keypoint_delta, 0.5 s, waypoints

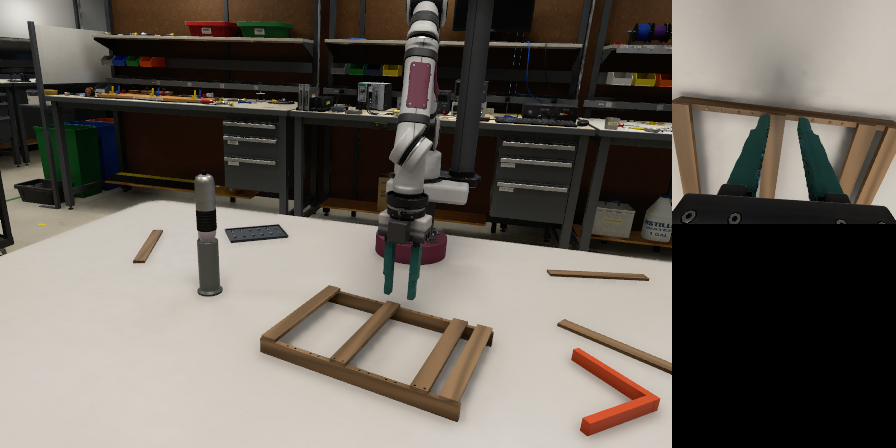R 124 369 779, 0 100 0, 89 0 -45, 31. Camera 428, 1 31 95, 100 -3 0

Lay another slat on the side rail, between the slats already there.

R690491457489499470508500532
